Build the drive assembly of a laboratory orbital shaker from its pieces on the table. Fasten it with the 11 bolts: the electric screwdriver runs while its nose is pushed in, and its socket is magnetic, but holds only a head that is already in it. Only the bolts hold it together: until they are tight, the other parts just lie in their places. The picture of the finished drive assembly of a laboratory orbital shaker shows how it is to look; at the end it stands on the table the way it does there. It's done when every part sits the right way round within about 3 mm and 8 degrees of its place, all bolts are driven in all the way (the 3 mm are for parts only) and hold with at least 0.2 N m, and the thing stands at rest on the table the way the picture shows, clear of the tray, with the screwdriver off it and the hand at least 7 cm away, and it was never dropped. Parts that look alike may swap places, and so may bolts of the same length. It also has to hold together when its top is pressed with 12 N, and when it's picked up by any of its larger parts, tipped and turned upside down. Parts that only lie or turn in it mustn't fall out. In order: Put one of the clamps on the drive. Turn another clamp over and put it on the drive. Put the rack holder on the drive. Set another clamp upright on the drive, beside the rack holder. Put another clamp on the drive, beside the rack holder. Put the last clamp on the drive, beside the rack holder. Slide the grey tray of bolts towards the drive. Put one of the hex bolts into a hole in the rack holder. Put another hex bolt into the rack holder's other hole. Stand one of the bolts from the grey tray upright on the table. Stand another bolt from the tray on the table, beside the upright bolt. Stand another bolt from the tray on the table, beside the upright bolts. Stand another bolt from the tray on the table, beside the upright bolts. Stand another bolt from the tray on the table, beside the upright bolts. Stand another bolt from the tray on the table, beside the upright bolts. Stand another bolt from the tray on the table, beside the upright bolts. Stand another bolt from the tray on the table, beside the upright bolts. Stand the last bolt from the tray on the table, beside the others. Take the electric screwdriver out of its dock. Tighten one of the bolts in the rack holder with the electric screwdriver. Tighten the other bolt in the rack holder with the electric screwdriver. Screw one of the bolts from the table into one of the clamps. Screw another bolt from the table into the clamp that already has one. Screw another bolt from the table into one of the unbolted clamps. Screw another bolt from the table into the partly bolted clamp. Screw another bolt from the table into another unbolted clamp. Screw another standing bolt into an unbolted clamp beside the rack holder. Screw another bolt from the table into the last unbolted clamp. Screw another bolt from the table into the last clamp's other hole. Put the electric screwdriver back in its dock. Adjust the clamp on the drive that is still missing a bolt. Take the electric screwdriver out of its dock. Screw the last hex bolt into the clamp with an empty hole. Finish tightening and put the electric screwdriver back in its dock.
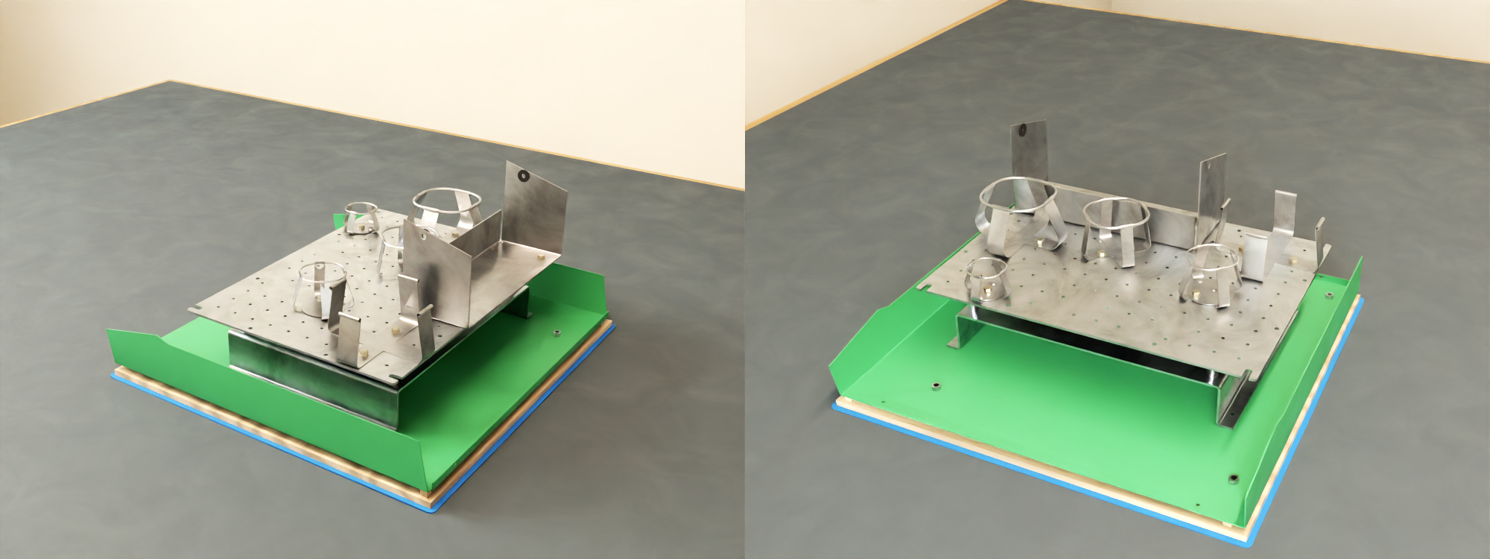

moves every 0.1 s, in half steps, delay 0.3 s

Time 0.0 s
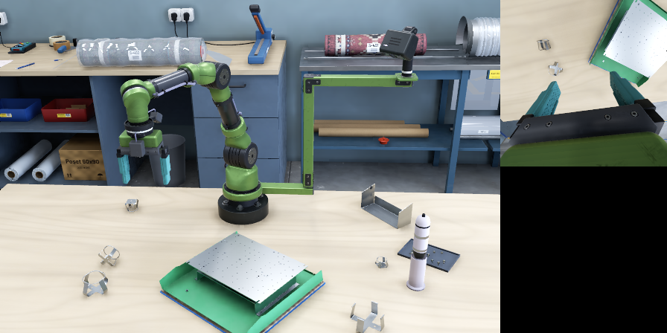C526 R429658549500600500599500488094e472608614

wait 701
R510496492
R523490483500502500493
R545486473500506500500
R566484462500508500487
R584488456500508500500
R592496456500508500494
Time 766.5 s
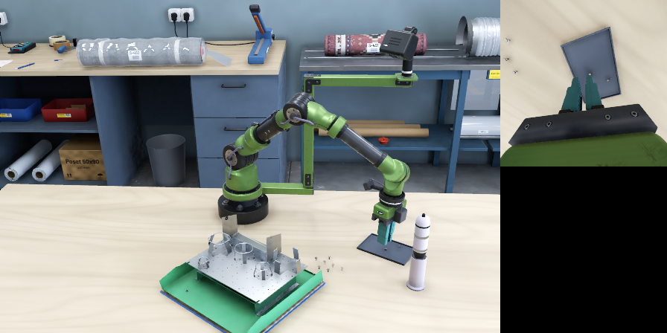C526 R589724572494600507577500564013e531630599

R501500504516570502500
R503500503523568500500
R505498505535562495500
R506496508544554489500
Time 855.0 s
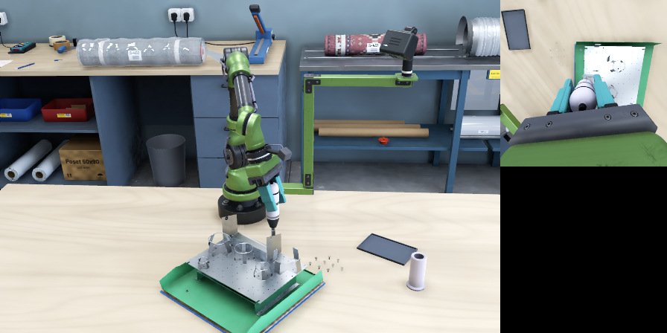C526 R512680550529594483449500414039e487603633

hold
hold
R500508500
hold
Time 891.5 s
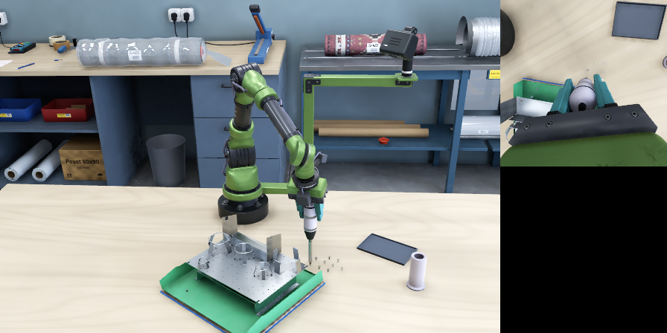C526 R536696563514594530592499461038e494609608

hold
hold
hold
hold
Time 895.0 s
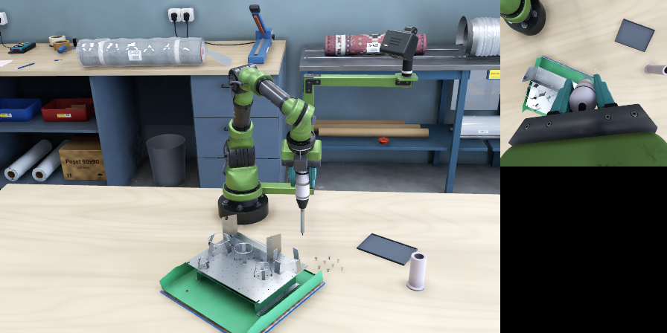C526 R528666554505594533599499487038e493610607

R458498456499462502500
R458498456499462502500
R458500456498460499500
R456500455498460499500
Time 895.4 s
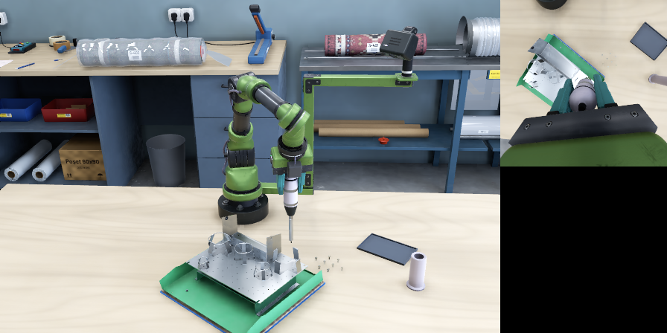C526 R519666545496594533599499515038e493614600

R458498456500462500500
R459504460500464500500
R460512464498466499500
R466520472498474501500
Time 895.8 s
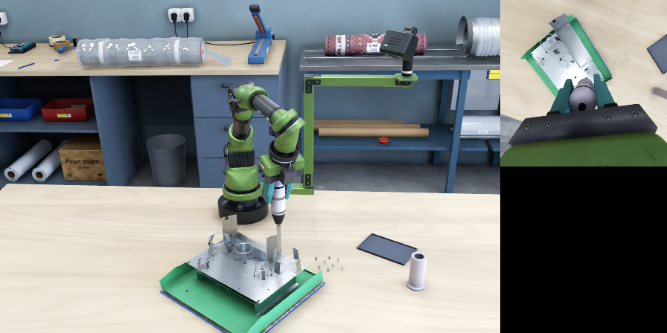C526 R509666535486595530590500543038e493618593

R481528485500486500500
R491524494500494500500
R497510497
hold
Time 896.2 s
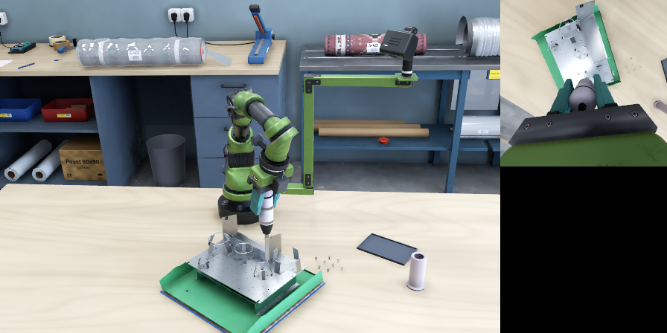C526 R502669529480595526579500561038e492622589

hold
hold
Re515498504
hold
hold
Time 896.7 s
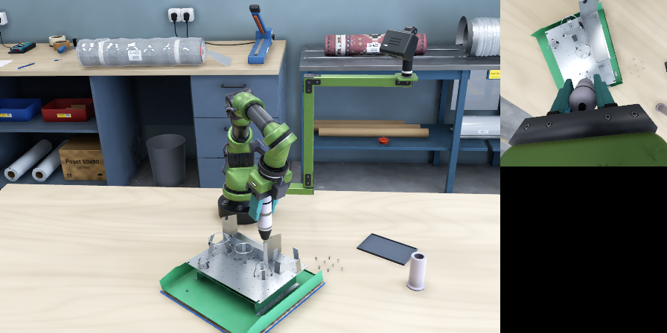C526 R501672528480595525578500562038e491622588

hold
hold
hold
hold
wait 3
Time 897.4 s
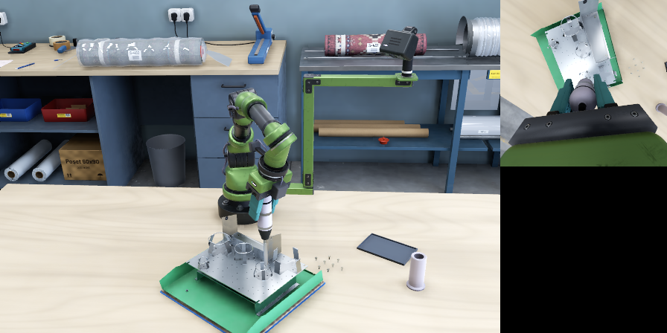C526 R501672528480595525578500562038e493622589

hold
hold
hold
hold
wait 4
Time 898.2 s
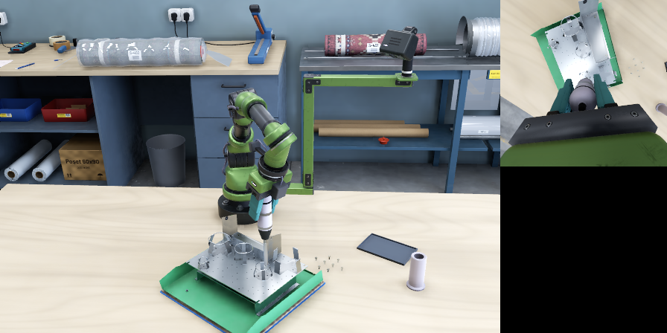C526 R501672528480595525578500562038e493622589

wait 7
R500504500
R501516502
R501524502
R504526501
R504520501
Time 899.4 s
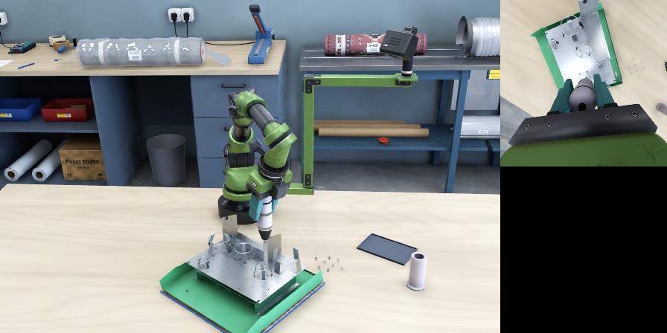C526 R501672528480595525578500562038e493622589

hold
R500500500
hold
hold
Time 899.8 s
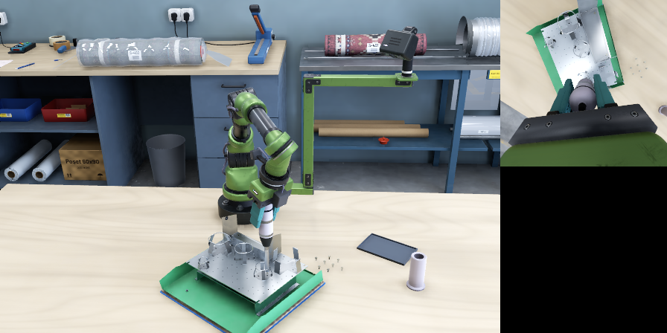C526 R502678528480595525578500562038e492621589

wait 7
R500500500
R500504500
R500504500
R500502500
hold
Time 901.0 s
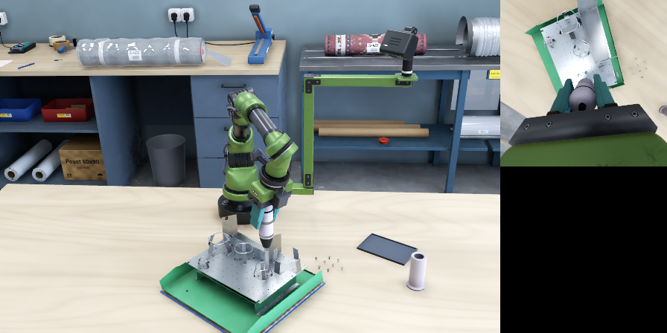C526 R502678528480595525578500562038e492621589

hold
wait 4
R500500500
R500504500
R500504500
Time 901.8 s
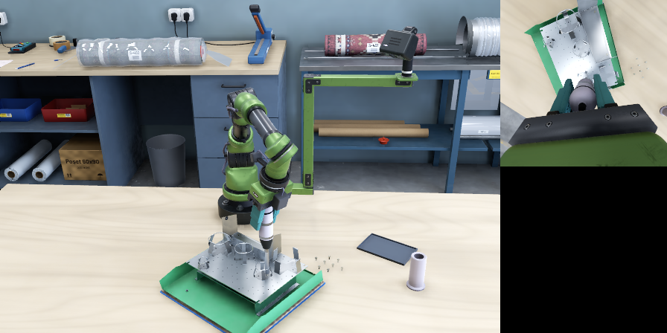C526 R502679528480595525578500562038e492621589

hold
hold
hold
hold
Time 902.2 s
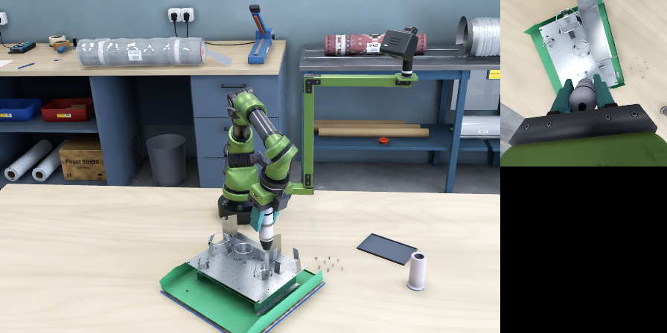C526 R502680528480595525578500562038e492621589

Re510500503
hold
hold
hold
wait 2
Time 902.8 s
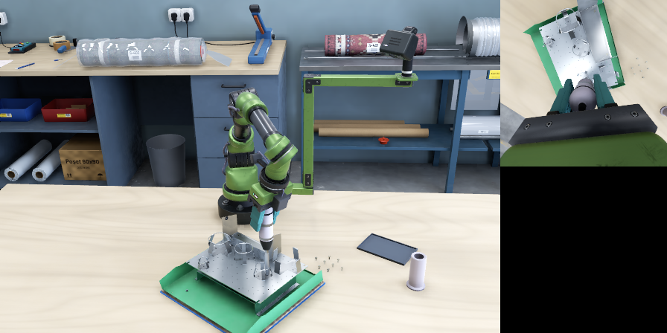C526 R502680528480595525578500562038e493621589

R500500500
R500502500
R500506500
R500508500
R500508500
R500508500
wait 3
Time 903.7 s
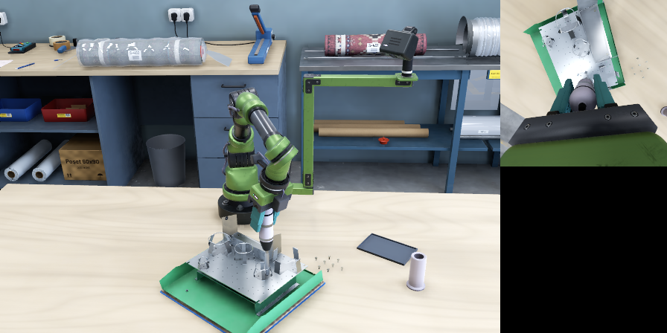C526 R502680528480595525578500562038e493621589

R500508500
hold
hold
hold
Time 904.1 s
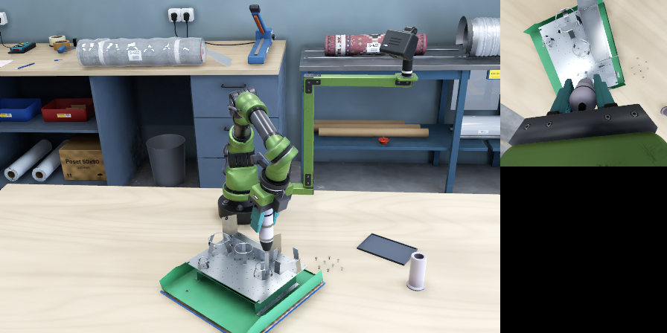C526 R502681528480595525578500562038e493621589

hold
hold
hold
hold
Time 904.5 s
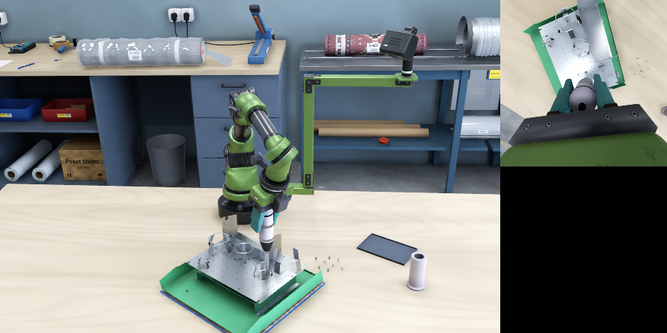C526 R502681528480595525578500562038e493621589

R500508500
hold
hold
hold
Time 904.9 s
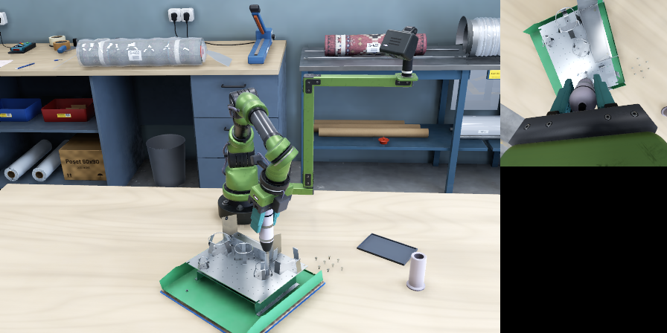C526 R502681528480595525578500562038e493621589

hold
hold
hold
R500506500
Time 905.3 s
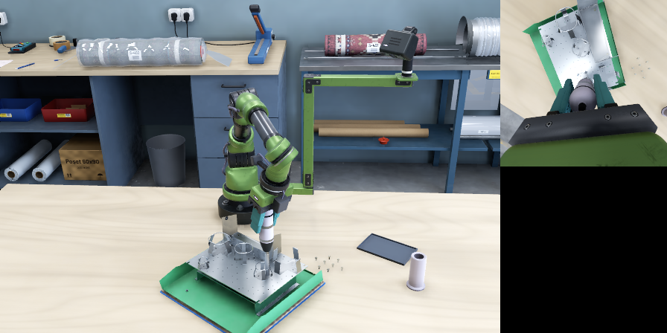C526 R502681528480595525578500562038e493621589

hold
hold
R500506500
hold
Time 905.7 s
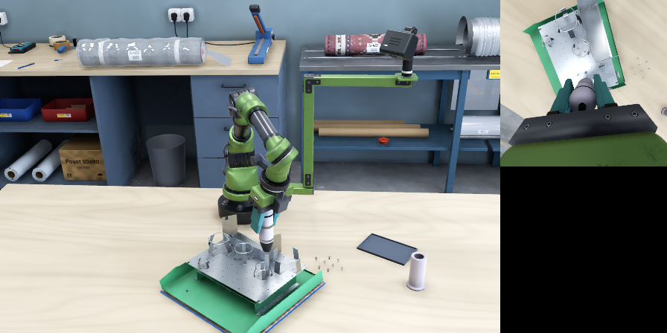C526 R502681528480595525578500562038e493621589

hold
hold
hold
hold
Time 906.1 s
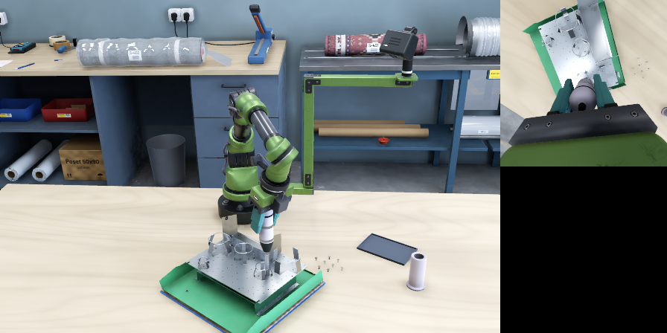C526 R502681528480595525578500563038e493621589

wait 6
Re521498506
hold
hold
hold
hold
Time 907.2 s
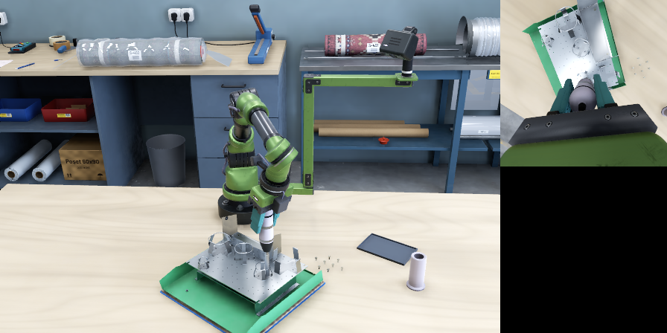C526 R502681528480595525578500562038e494621589

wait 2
R500504500
R498494499
R498480499
R496464501
R498450501
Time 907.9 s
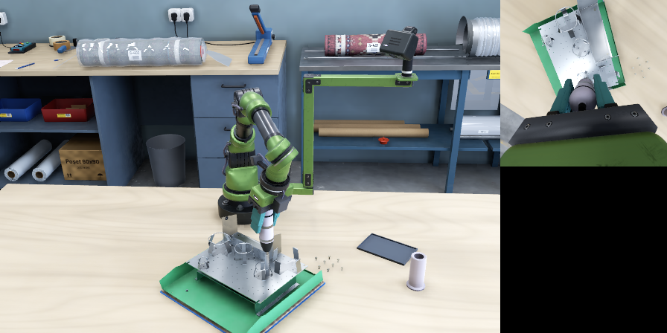C526 R502681528480595525578500562038e496621590

R505454497
R510464494
R507480498
hold
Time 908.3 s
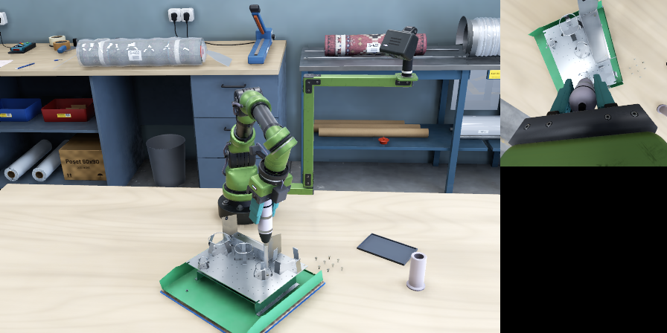C526 R502673529480595525578500562038e496621590

hold
hold
hold
hold
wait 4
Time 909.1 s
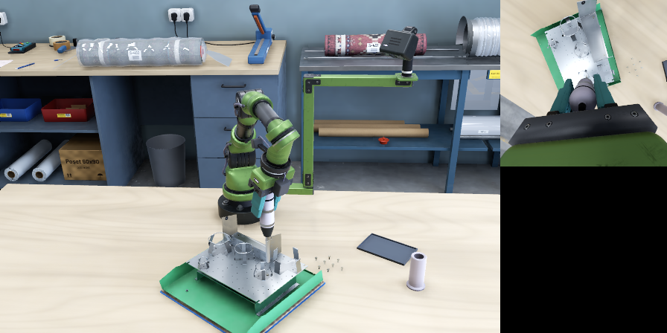C526 R503670528480595525578500562038e497622589

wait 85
R502496501
R511488505500502500500
R525482513500504500500
R545484525500506500500
R561492535500508500500
R573502544500510500500
R579508552500512500500
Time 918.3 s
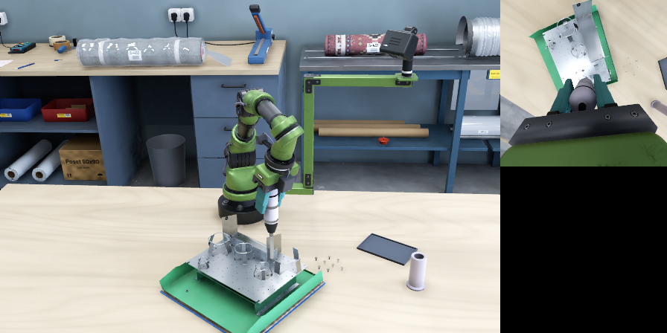C526 R506668530480595526579500561038e498621590

R580518559501514498500
R577524560501512498500
R571528560500512500500
R563532558500512500500
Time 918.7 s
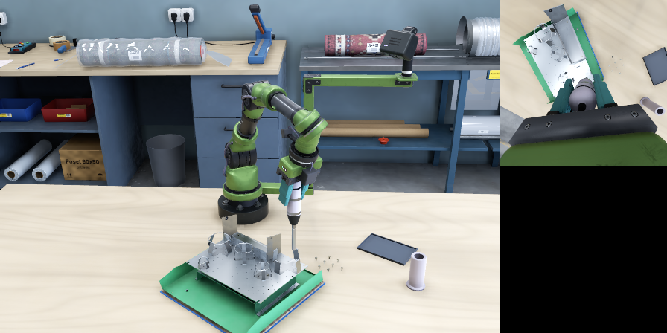C526 R522669540482595527584500554038e502618595

R547546548500510500500
R532560534500506500500
R520572520501504498500
R510574511
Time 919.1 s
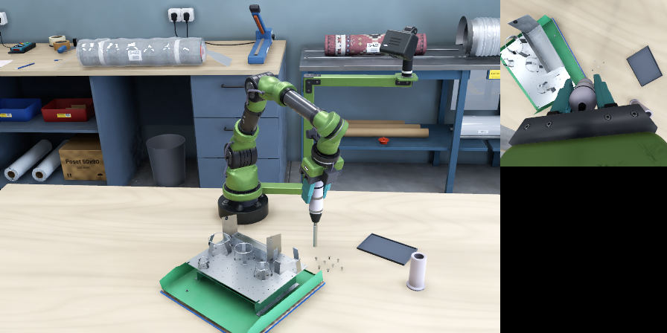C526 R537676553485595528588500547038e505615602

R503558505
R502536501
R501516498
hold
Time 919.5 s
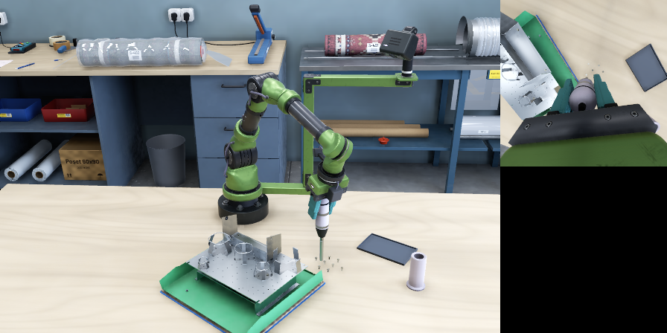C526 R540692557486595529589500545038e506615602

hold
R500498500
hold
hold
hold
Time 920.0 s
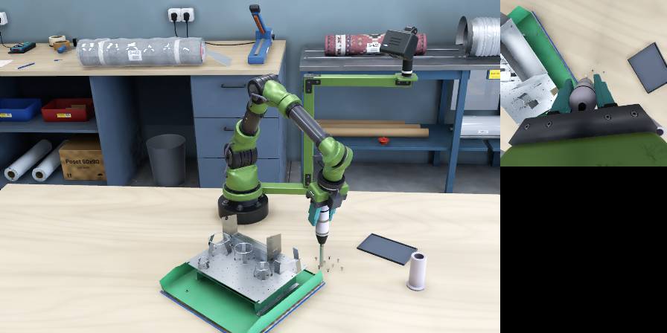C526 R540695556486595529589499545038e507616601

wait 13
R497498505500502500500
R494502513500506500500
R494502515500506500500
hold
hold
hold
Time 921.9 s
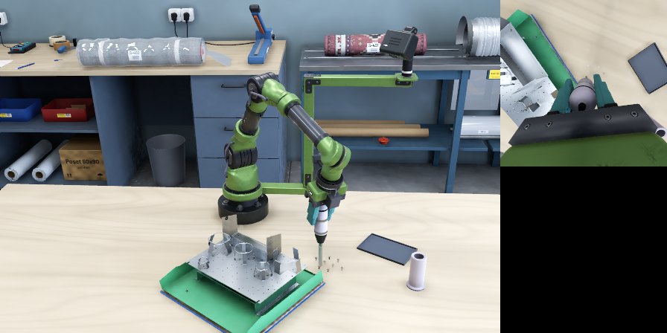C526 R540696558487595529591499542038e506615602

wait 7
R500500500
R500506500
R500508500
hold
hold
